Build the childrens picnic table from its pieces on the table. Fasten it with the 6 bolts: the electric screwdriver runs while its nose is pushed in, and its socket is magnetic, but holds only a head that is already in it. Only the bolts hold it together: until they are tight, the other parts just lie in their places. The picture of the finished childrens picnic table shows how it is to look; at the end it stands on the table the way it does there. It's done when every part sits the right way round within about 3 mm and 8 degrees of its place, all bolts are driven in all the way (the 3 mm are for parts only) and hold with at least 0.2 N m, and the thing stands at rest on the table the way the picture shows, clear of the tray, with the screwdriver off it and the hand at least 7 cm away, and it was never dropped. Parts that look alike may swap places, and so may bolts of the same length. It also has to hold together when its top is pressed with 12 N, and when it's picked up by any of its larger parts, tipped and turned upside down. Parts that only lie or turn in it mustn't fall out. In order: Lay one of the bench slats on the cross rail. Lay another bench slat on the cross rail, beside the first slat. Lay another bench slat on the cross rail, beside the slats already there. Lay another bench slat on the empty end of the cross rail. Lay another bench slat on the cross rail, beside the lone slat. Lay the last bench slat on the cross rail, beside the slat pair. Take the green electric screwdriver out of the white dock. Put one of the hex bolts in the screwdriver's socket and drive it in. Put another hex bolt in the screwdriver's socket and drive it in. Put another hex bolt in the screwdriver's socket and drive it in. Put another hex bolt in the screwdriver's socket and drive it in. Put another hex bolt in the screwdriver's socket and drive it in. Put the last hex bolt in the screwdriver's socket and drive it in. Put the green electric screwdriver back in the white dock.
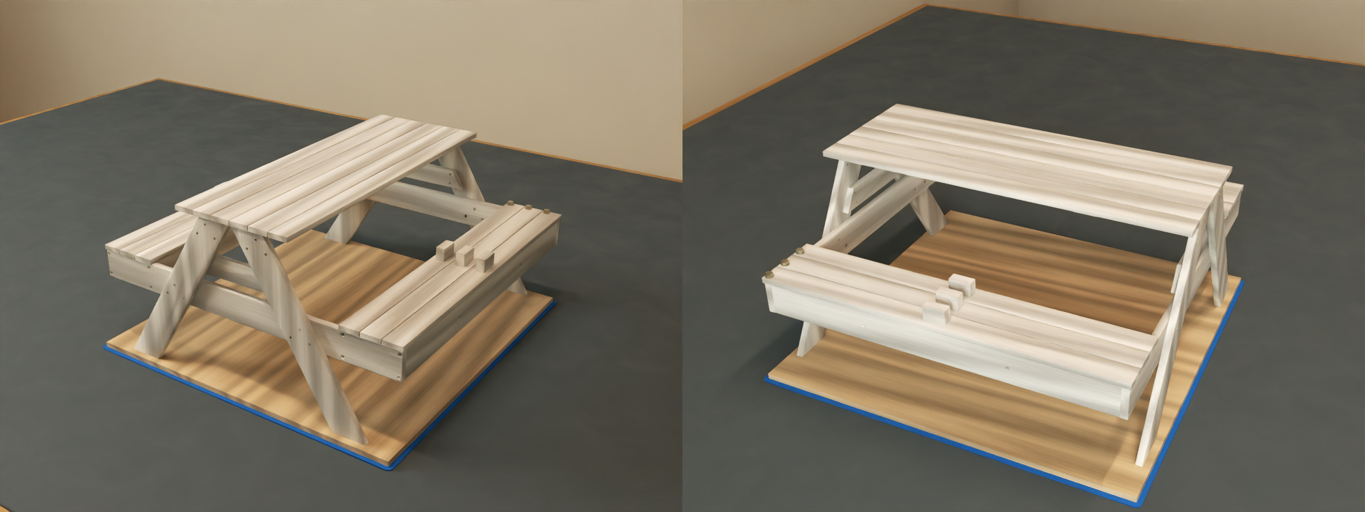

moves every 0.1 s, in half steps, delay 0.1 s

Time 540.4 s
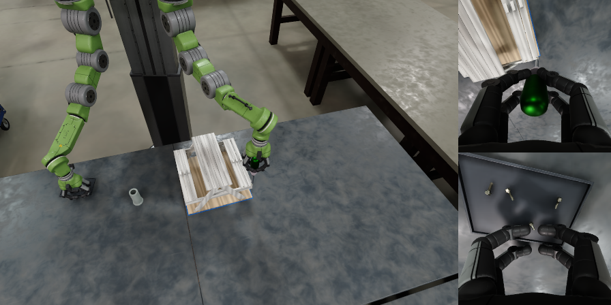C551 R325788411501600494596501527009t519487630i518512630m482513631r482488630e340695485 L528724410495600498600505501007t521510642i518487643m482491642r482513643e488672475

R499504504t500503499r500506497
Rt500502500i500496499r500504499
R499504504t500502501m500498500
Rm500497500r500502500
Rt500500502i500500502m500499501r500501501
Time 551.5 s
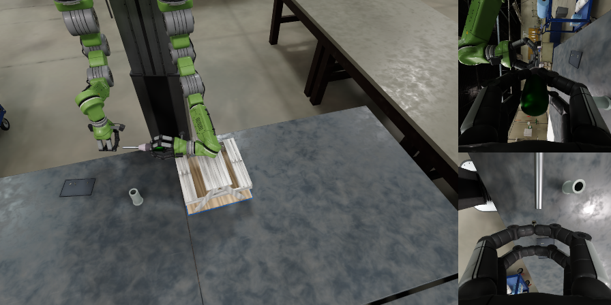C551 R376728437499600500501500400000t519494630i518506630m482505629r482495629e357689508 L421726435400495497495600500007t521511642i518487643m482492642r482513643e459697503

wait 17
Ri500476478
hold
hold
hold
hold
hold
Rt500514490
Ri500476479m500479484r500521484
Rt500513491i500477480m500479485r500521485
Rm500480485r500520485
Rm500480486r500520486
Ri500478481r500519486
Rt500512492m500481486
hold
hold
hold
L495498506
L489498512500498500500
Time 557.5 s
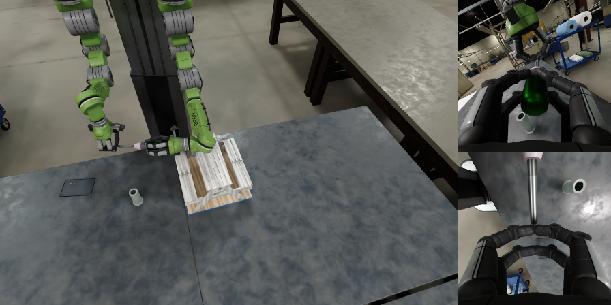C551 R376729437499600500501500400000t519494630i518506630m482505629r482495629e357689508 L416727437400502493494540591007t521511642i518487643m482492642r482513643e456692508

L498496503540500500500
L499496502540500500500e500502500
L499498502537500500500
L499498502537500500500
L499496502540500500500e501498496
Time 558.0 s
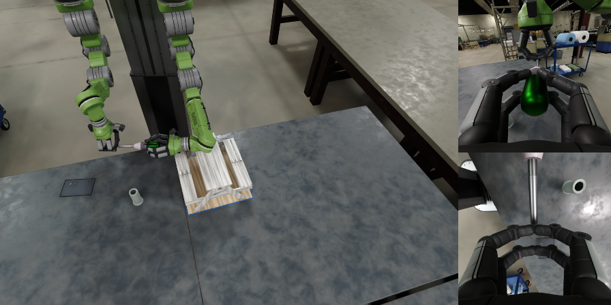C551 R376729437499600500501500400000t519494630i518506630m482505629r482495629e357690508 L416727437400504494494507600007t521511642i518487643m482492642r482513643e456692507

L499498502532500501500
L499498502516500499500
hold
hold
hold
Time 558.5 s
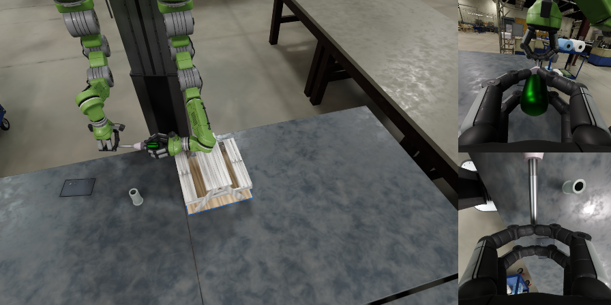C551 R376729437499600500501500400000t519494630i518506630m482505629r482495629e357690508 L416727437400505495494489599007t521511642i518487643m482492642r482513643e456691507

hold
hold
Ri500478479
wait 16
Rt499511494
hold
hold
Rt500509495i500480481m500483489r500517489
hold
hold
Rm500483488r500517488
hold
hold
hold
hold
Ri500479480
hold
hold
hold
hold
hold
hold
hold
hold
Rt500508496i500481483m500485490r500515490
Rt500504498i500490493m500492496r500508496
Rt500499500i500500501m500499500r500501500
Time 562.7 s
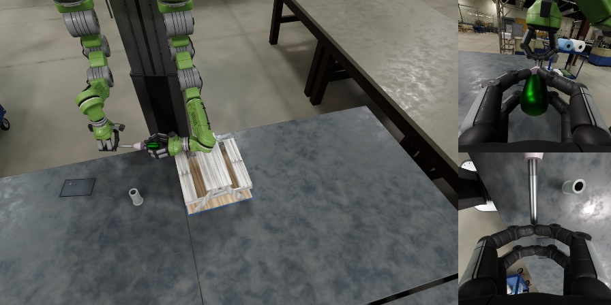C551 R376728437499600500500500400000t518494630i518506630m482505629r482495629e357690508 L416727437400505495494489599007t521511642i518487643m482492642r482513643e456691507

Ri500501500m500501500r500499500
Rt500498500i500502500m500501499r500499499
Rt500497500i500503500m500502499r500498499
Rt500497500i500504500m500502499r500498499
Rm500503500r500497500
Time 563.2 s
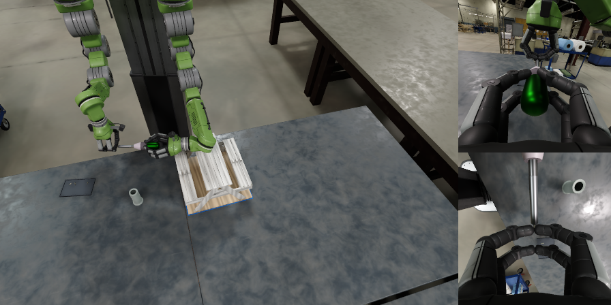C551 R376728437499600500501500400000t518492630i518508631m482507630r482493630e357690508 L415727437400505495494489599007t521511642i518487643m482492642r482513643e456691507

Rt500498500r500497501
Rm500502501
Ri500501500m500502501r500498501
Rt500497500i500504500m500504501r500496501
hold
Rr500497500
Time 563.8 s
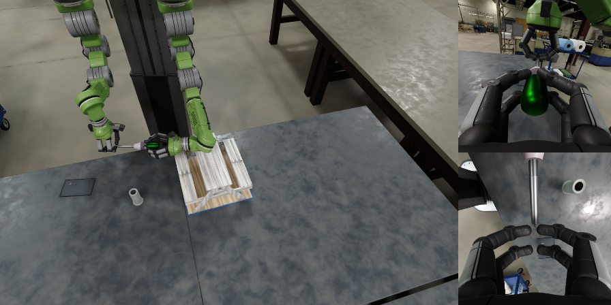C551 R376728437499600500501500400007t518488630i518512631m482511630r482489630e357690508 L415727437400505495494489599007t521511642i518487643m482492642r482513643e456691507

hold
Rm500501500 L503498502
R496498502 L506498502
R493498502 L513498502e504510501
R490498503e496490502 L520498503
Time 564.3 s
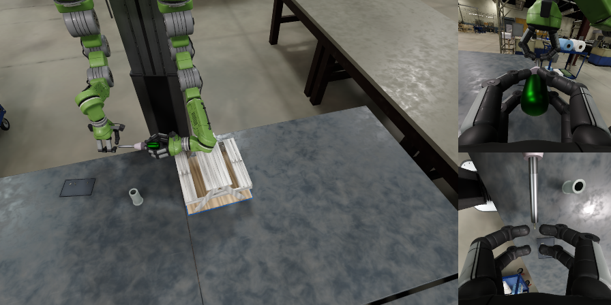C551 R376728437499600500501500400013t518486630i518515631m482514631r482486630e357690508 L416727437400505495494489599007t521511642i518487643m482492642r482513643e457691507

R489498502 L528498503e508508496
R487498500t500501500i500499500m500499500r500501500 L532496501
R481510498500490500500 L523500502
R474516495500476500500 L510494500
R462530491500462500500
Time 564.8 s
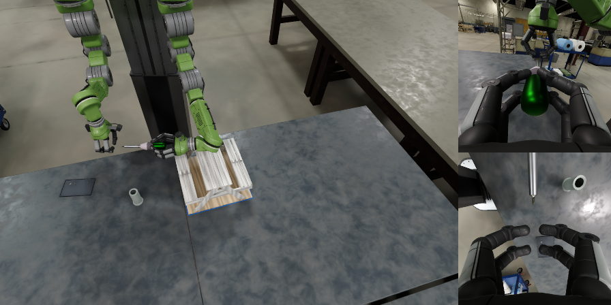C551 R373729437499600500503500400012t518486630i518514631m482514631r482486630e356689508 L423727437400505495494489599007t521511642i518487643m482492642r482513643e459692506

R452536491499450502500
R447542490499444502500e489506504 L498482503494500498500
R447544490499442502500 L499460502486500492500
R447542490499442502500 L504436498476502485500
R447542490499442502500 L510422497470504477500e493482520
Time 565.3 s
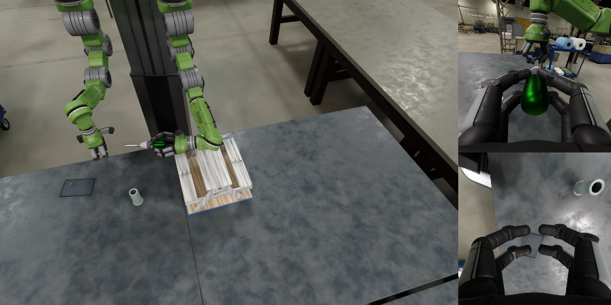C551 R361738433499600500544500410011t518487630i518514631m482513631r482487630e353691509 L423724436400508494494494600007t521511642i518487643m482492642r482513643e458690507

R448542489497442500500 L533420492465506474500e502486507
R447542488497442500500e490506497 L558436489464508471500
R446540485496440502500 L579456481464510471500e527476468
R448540483498440503500 L588474476466512469500
R448546486499442502500 L591490475468512469500
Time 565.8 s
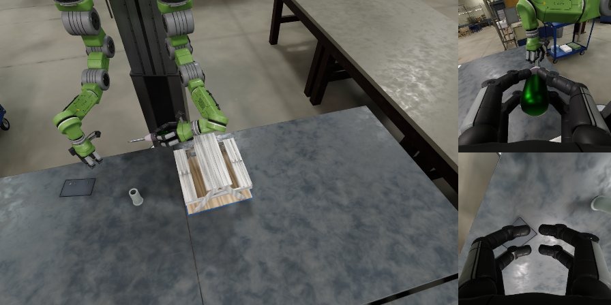C551 R347749429499600498583500444011t518487630i518514631m482513631r482487630e350693508 L434708434405529494501524597007t521511642i518487643m482492642r482513643e460685507

R448542486497442500500 L588490476470514467500
R446542489497442500500 L583494479471516466500
R443542490497442500500 L582494481472516464500
R444542488497442500500e483498480 L580494480472518464500
R445542486497442500500 L580494477475520464500
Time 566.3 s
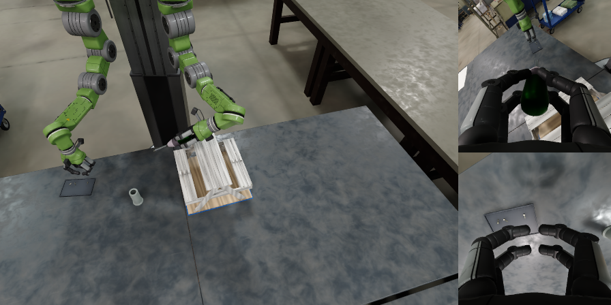C551 R334761425500600496600500493011t518487630i518514631m482513631r482487630e346695504 L456707427416554494523545586007t521511642i518487643m482492642r482513643e469678498

R447542488496440502500 L581494478476522462500
R447544490497442500500 L582496481478522463500
R453540492497448500500 L582494481478524463500
R460536493497456500500 L579494481480524463500
R474536495497468500500 L580496480483526462500
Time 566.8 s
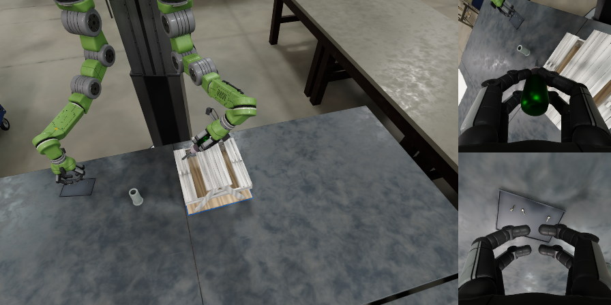C551 R321772422502600496590500543011t518487630i518514631m482513631r482487630e341695498 L477706422436577495553549569007t521511642i518487643m482492642r482513643e475668490

R484536498497484500500 L581496478483528462500
R493526500499494502500 L581496478484530465500
R497512500 L583496479485532466500e521496468
R499500502e500498497 L586496479488534466500e522494467
L587498477489534464500e524494465
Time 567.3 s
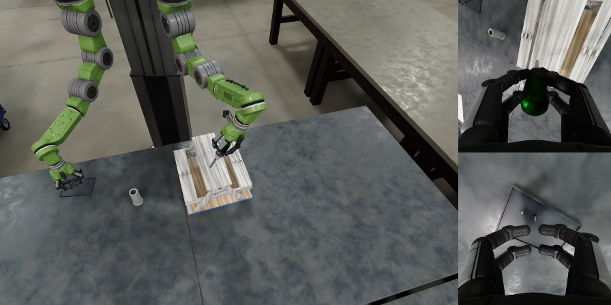C551 R317780420503600495583501556011t518487630i518514631m482513631r482487630e338697494 L498707416461592496581537545007t521511642i518487643m482492642r482512643e481666482

L588504476490536467500e525498466
Re498498496 L590516477491536468500e526504469
L572534481493536470500
L546556489494536471500
L518570499497528480500
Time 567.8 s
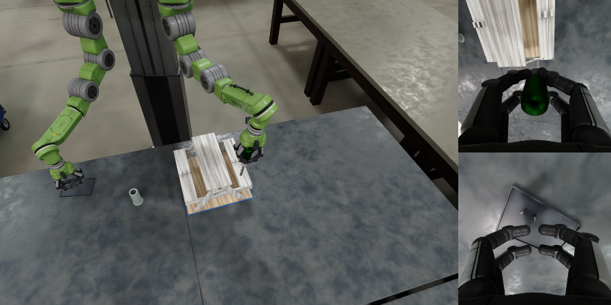C551 R317779420502600495583501556011t518487630i518514631m482513631r482487630e339696495 L521710409486599497598515515007t521511642i518487643m482492642r482512643e488666474

L505562504498516489500
L498538503499508494500
L496516505
hold
L498498503498500499500
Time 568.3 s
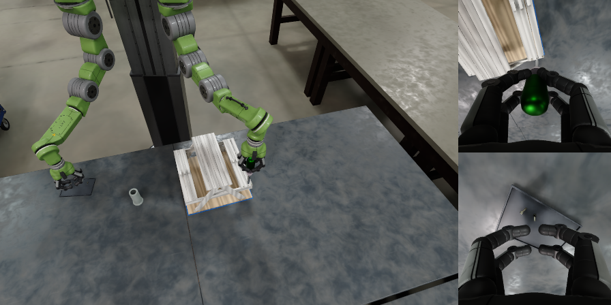C551 R317780420502600495583501556011t518487630i518514631m482513631r482487630e339696495 L524723409495600497600505501007t521511642i518487643m482492642r482512643e486677474

hold
hold
hold
hold
hold
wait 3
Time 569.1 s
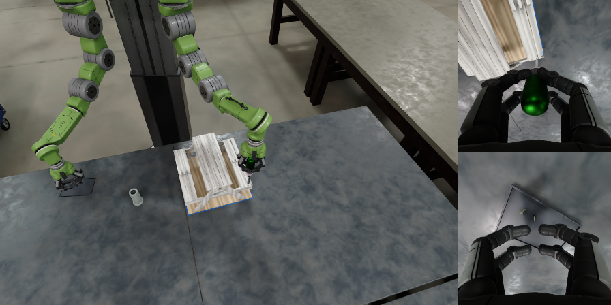C551 R317780420502600495583501556011t518487630i518514631m482513631r482487630e339696495 L524724409495600497600505501007t521511642i518487643m482492642r482512643e486678475

hold
hold
hold
hold
hold
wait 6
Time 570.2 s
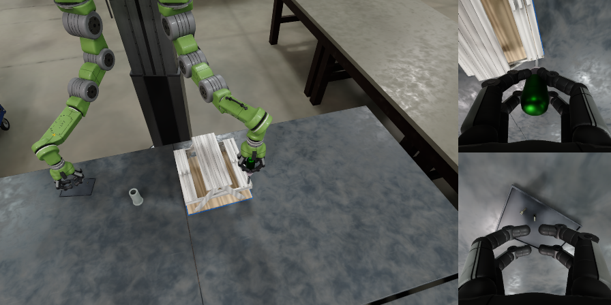C551 R317780420502600495583501556011t518487630i518514631m482513631r482487630e339696495 L524724409495600497600505501007t521511642i518487643m482492642r482512643e486678475

hold
hold
hold
hold
hold
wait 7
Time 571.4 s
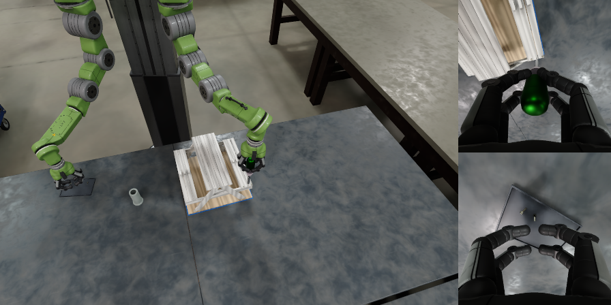C551 R317780420502600495583501556011t518487630i518514631m482513631r482487630e339696495 L524724409495600497600505501007t521511642i518487643m482492642r482512643e486678475

hold
hold
hold
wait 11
L496500505
L494504508
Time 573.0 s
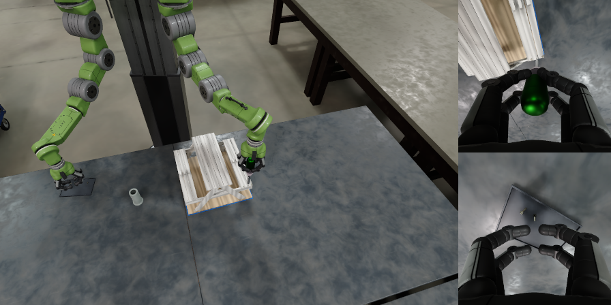C551 R317780420502600495583501556011t518487630i518514631m482513631r482487630e339696495 L524724409495600497600505501007t521511642i518487643m482492642r482512643e486678475

L494508508
L496506505
L498504503
hold
hold
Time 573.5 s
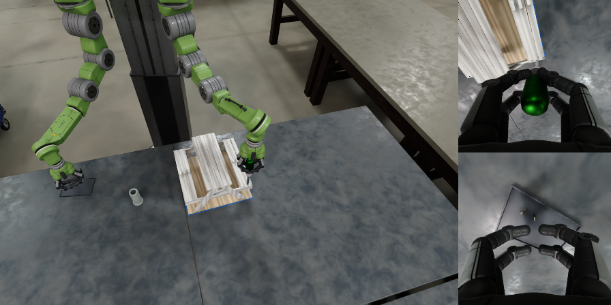C551 R317780420502600495583501556011t518487630i518514631m482513631r482487630e339696495 L523726409495600497600505500007t521511642i518487643m482492642r482512643e485679475

hold
hold
hold
hold
hold
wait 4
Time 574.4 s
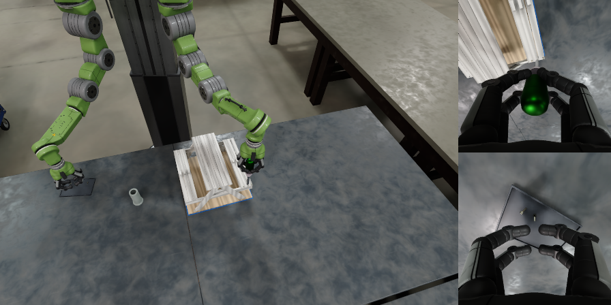C551 R317780420502600495583501556011t518487630i518514631m482513631r482487630e339696495 L523726409495600497600505501007t521511642i518487643m482492642r482512643e485679475

hold
hold
hold
hold
hold
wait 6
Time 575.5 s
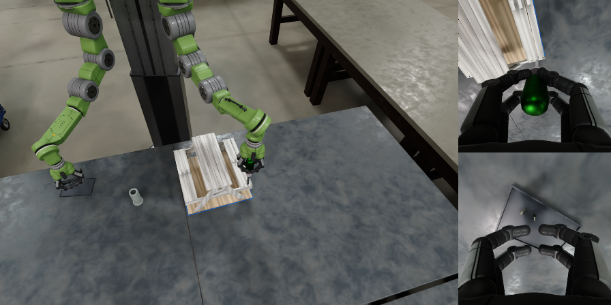C551 R317780420502600495583501556011t518487630i518514631m482513631r482487630e339696495 L523726409495600497600505501007t521511642i518487643m482492642r482512643e485679475

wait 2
L499498504
L498500503
L498500503
L498500503
hold
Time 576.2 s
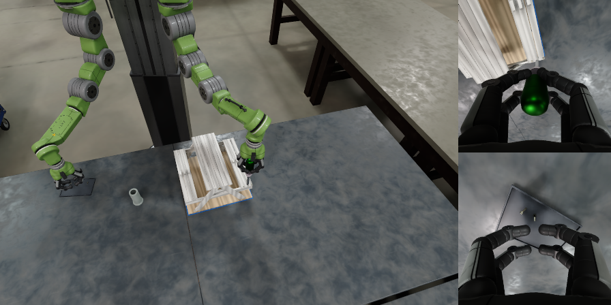C551 R317780420502600495583501556011t518487630i518514631m482513631r482487630e339696495 L523727410495600497600505501007t521511642i518487643m482492642r482512643e485680476

L498500503
L498498503
L498498506
L498498506
hold
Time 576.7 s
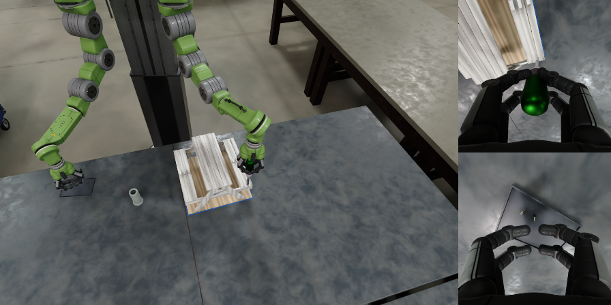C551 R317780420502600495583501556011t518487630i518514631m482513631r482487630e339696495 L523728410495600497600505501007t521511642i518487643m482492642r482512643e485680476

L498498503
L498500503
L499502502
L499500502
L498502503
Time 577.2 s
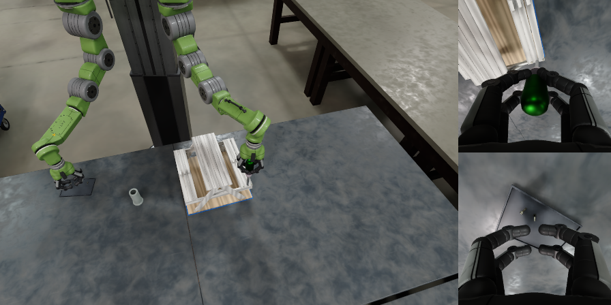C551 R317780420502600495583501556011t518487630i518514631m482513631r482487630e339696495 L523728410495600497600505501007t521511642i518487643m482492642r482512643e485681476

L498504503
hold
L500504503
hold
hold
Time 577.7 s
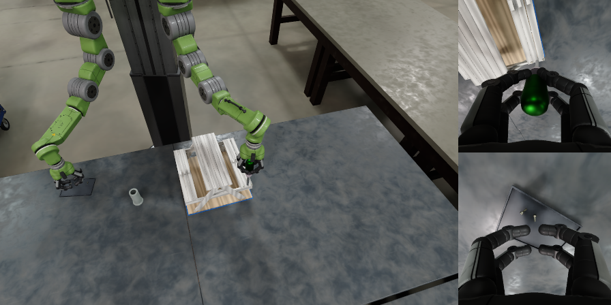C551 R317780421503600495583501556011t518487630i518514631m482513631r482487630e339696495 L523729410495600497600505500007t521511642i518487643m482492642r482512643e485681476

L498504503
L499496502
hold
hold
hold
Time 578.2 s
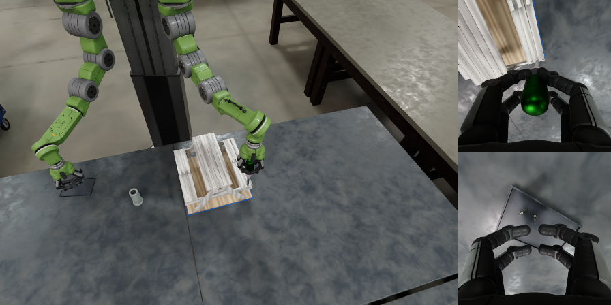C551 R317780420502600495583501556011t518487630i518514631m482513631r482487630e339696495 L523728410495600497600505501007t521511642i518487643m482492642r482512643e485680476

hold
hold
hold
hold
hold
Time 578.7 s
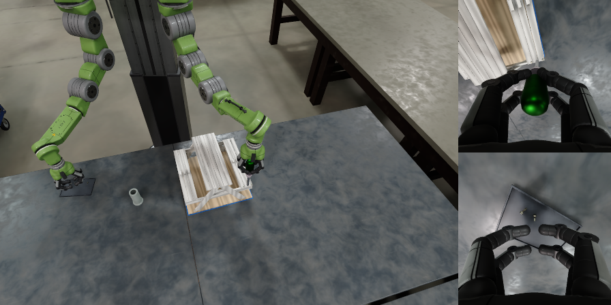C551 R317780420502600495583501556011t518487630i518514631m482513631r482487630e339696495 L523729410495600497600505501007t521511642i518487643m482492642r482512643e485681476

hold
hold
hold
hold
hold
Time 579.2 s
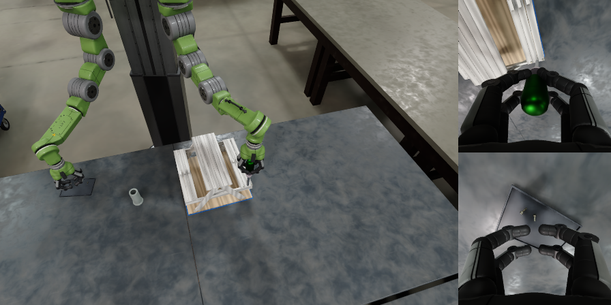C551 R317780420502600495583501556011t518487630i518514631m482513631r482487630e339696495 L523729410495600497600505501007t521511642i518487643m482492642r482512643e485681476

hold
hold
hold
hold
hold
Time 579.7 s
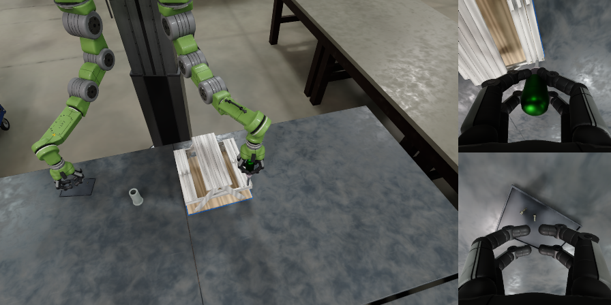C551 R317780420502600495583501556011t518487630i518514631m482513631r482487630e339696495 L523729410495600497600505501007t521511642i518487643m482492642r482512643e485681476

hold
hold
hold
hold
hold
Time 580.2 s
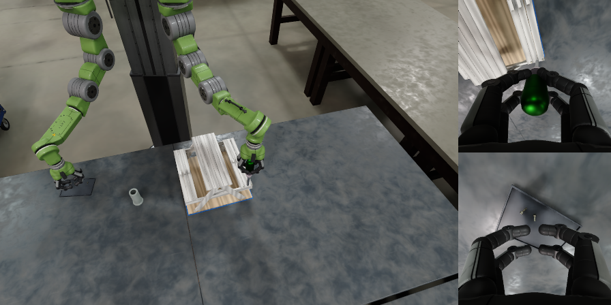C551 R317780420502600495583501556011t518487630i518514631m482513631r482487630e339696495 L523729410495600497600505501007t521511642i518487643m482492642r482512643e485681476

hold
L496502505
L496508505
L496514505
L498518503
